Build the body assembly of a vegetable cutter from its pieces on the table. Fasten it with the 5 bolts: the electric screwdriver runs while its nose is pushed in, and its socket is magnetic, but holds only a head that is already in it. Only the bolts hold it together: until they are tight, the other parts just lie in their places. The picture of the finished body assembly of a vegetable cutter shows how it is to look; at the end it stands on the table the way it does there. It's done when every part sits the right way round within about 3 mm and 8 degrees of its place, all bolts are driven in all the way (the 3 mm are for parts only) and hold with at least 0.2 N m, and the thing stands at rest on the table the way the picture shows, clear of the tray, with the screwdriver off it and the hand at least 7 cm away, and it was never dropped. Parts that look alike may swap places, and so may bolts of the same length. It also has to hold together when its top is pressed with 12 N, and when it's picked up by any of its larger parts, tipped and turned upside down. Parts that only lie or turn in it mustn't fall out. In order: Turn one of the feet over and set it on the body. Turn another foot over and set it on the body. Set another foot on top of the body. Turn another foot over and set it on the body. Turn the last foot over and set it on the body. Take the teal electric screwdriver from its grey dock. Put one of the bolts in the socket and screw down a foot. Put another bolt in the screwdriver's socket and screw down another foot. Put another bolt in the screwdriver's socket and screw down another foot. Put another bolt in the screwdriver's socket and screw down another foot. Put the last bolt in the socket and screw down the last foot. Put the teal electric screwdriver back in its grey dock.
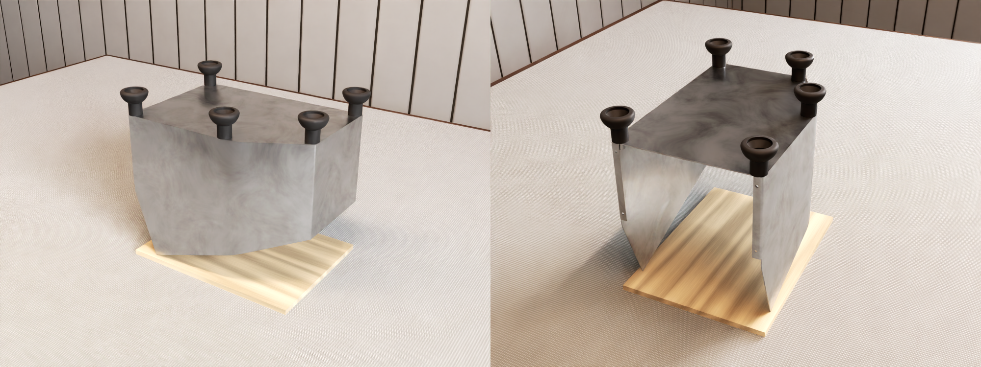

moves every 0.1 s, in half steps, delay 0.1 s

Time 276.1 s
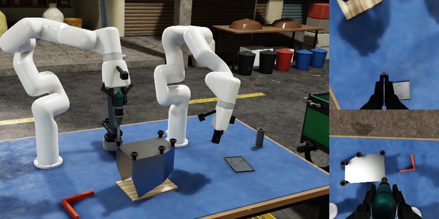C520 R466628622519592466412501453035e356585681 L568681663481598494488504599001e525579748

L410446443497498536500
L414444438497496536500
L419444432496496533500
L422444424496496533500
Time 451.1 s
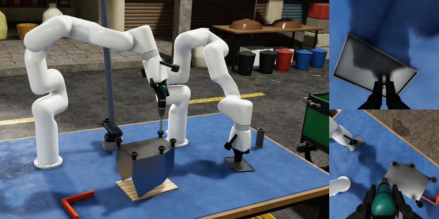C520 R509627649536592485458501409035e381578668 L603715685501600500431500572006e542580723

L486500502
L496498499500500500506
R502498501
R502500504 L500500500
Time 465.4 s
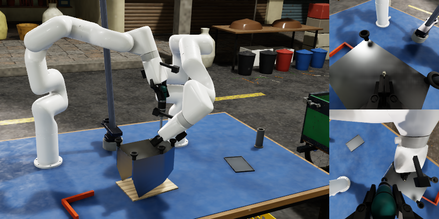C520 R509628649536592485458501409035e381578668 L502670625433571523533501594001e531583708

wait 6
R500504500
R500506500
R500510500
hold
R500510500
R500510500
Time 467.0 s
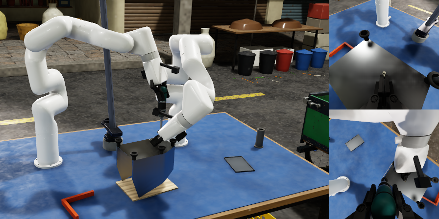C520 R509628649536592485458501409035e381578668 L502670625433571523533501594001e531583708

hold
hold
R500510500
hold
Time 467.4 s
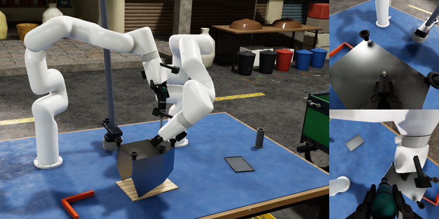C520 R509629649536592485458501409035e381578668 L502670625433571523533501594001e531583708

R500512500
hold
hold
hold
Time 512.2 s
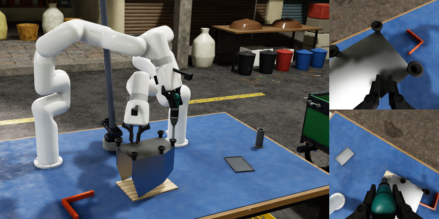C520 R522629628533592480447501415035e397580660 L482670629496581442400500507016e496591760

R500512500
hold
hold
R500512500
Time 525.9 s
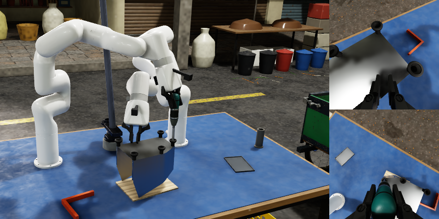C520 R522629628534592480447501415035e396580660 L482670629496581442400500507016e496591760

R499450502
R495430496502502501500 L503500500
R487430484502508501500 L503488500
R473444463500520500500 L500466500500498503500
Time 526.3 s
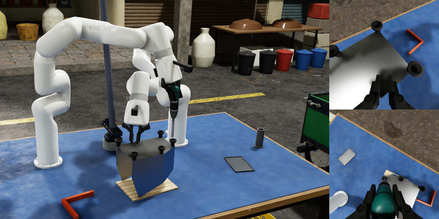C520 R521620628532593480446501416035e397580659 L482670629496582443400500507016e496591760

R459468446498530499500 L496442499501498506540
R449490433500536500500 L494446501502492514540
R447494432500538500500 L497468500502484522540
R444490429500540500500 L494486501503480528540
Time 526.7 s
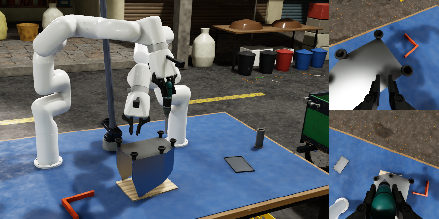C520 R511613615527592472426501432035e394579660 L481660629492582443400490501023e497593765

R443494436500536500500 L494490498505478529535
R441492432500538500500 L496492499506478531500
R443490431500538500500 L496492499506478531500
R447492435500536500500 L497494500506478531500
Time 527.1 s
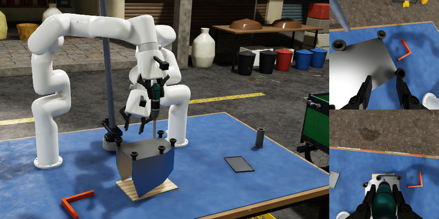C520 R501612603520592467413502451035e391579661 L480659629484581444405472487054e498592764

R451496440499534502500 L497494500506478531500
R462494454499526502500 L498494499508478532500
R475498470500518500500 L498492499508480532500
R488498486 L501492498508480532500
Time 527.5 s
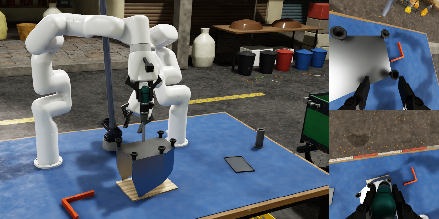C520 R491612591512592463404501472035e391579660 L480657629474579444418451469058e501590763

L501492498509480530500
L504492498511480532500
L504490498511482532500e507496495
R500498500 L507490498511482532500
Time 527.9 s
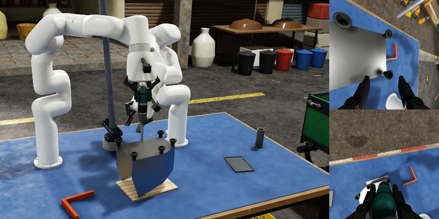C520 R491612590512592463404501473035e390579660 L480655628465576445434439457058e503589763

L507490498511482532500
L508490499511482532500
L510488498513484531500
L513486497513484531500
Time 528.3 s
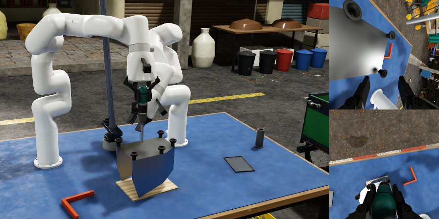C520 R491612590512592463404501473035e390579660 L482653628456571445455430444058e505588762

L514484496512486533500
L515484497514486534500
L519482495514486534500
L521480496515488533500
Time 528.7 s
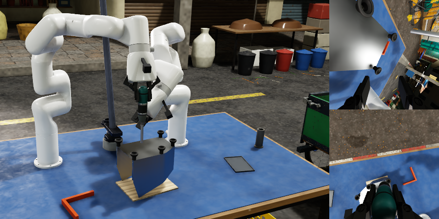C520 R491612590512592463404501473035e390579660 L485650627446565447479428434058e508586761

L522480495515488533500
L523476493516490534500
L523474493514490534500
L529470490515490535500
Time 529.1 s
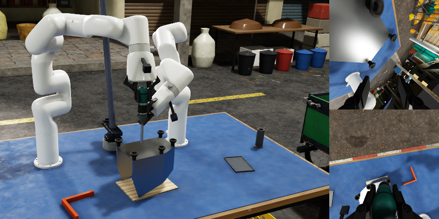C520 R491612590512592463404501473035e390579660 L489646626436556449501433426058e510584758

L526470487516490534500
L525468482518490532500
L523466478516492534500
L525468472516490534500
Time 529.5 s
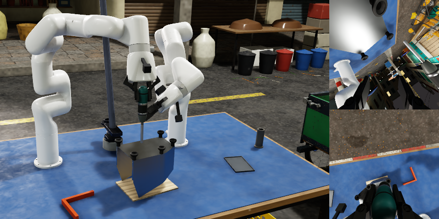C520 R491612590512592463404501473035e390579660 L495639623426544449524447419058e515582752

L522466466518490532500
L517466463519488531500
L515466459517488529500
L511468458516488531500
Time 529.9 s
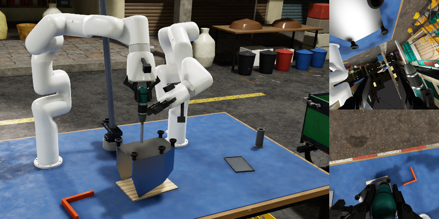C520 R491612590512592463404501473035e390579660 L499632616422535448539463416058e518580746

L511470458516488528500
L508472458516488525500
L504470454516490525500
L501474457516490525500
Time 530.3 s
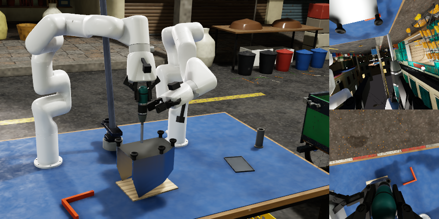C520 R491612590512592463404501473035e390579660 L501626607421526445552481416058e522578739

L501474460514490524500
L501478467509492520500
L502488476507494513500
L500492487504498508500
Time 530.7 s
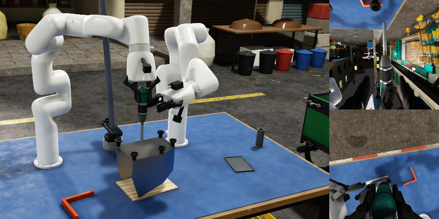C520 R491612590512592463404501473035e391579660 L501622599420518443558499419058e526578732

hold
hold
hold
hold
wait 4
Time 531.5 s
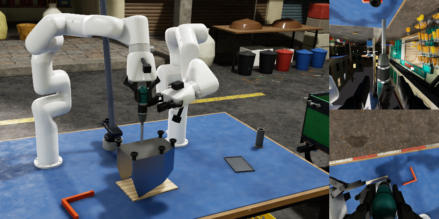C520 R491612590512592463404501473035e390579660 L501621598420517442558500419058e527578732

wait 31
L497502497
L489504494
L476506486
L462508477
L455512469
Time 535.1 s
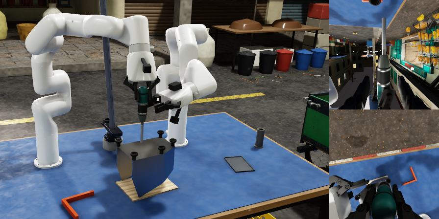C520 R491612590512592463404501473035e390579660 L498622596420517443558500419058e527578731

L454510468
L460508473
L473506483
L488504490
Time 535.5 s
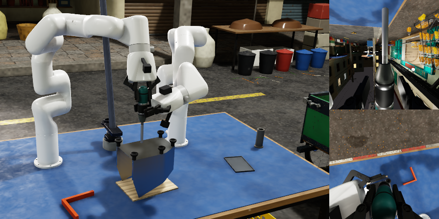C520 R491612590512592463404501473035e391579660 L489624591420517443558500419058e529579725

hold
hold
L502500501500498500460
L502500501500500500460
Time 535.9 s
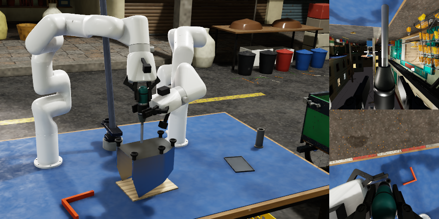C520 R491612590512592463404501473035e390579660 L488624590420517443558500419058e529579724

L500500500500500500460
L501500498500500500460
L500500500500500500460
hold
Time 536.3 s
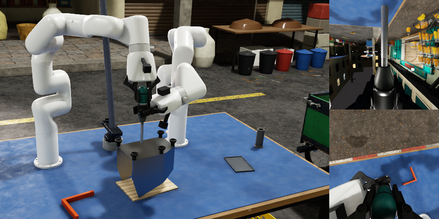C520 R491612590512592463404501473035e390579660 L488624590420517442559500419034e529579724

hold
hold
hold
hold
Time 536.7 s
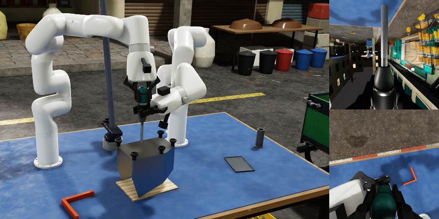C520 R491612590512592463404501473035e391579660 L488624590420517442559500419033e529579724

hold
hold
hold
hold
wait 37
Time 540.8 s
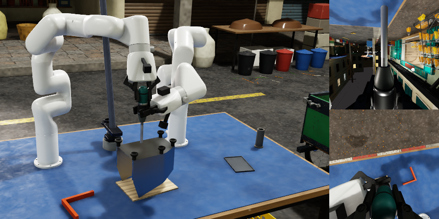C520 R491612590512592463404501472034e391579660 L488624590420517443558500419033e529579724

hold
R500500500500502500524
hold
hold
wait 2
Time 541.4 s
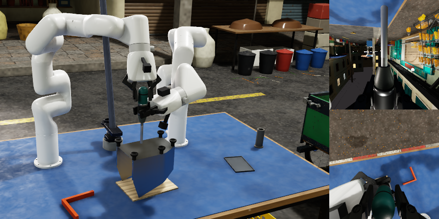C520 R491612590511592463404501473049e391579660 L488625590420517442558500419033e529579723

hold
R500500500
R500490500
R500474500
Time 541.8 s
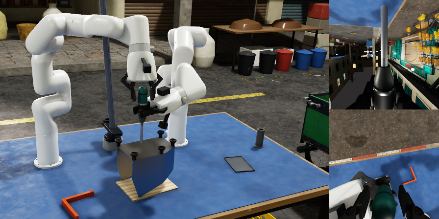C520 R491611590511592463404501473059e391579660 L488624590420517442558500419033e529579724

R500448500
R500424500500500500488
R493426499504508495500 L510500503500498500500
R484454497508520491500 L526502506
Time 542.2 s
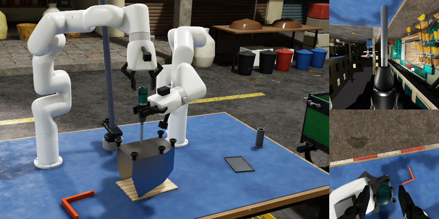C520 R491600590512592463404502473059e393579658 L488624590420517442558500419033e529579724

R477486494510528488500 L556506514500496500500
R471506495513532484500 L581510521500494500500
R471514497514532483500 L597512527500492500500
R469518493515534484500 L607514530500490500500
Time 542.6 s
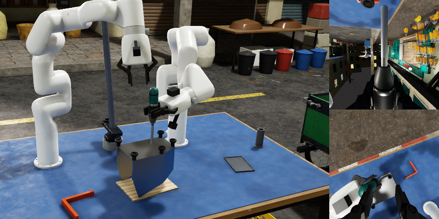C520 R486597590514594468401513493047e392579658 L500626593422517439561500421033e529578727

R471518497514532486500 L613516529500490500500
R468520498514534486500 L613514529500492500500
R467518496514534486500 L613514529500492500500
R470520496516534487500 L615514529500490500500
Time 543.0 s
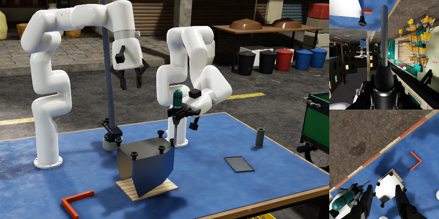C520 R479601589517595473405523519047e387578662 L523629599427517434567500426033e529578730

R470518496514532488500 L611516531500490500500
R468518495514534488500 L612518533500490500500
R471518497517532488500 L611516538499490502500
R468518495517534488500 L608516541500490500500
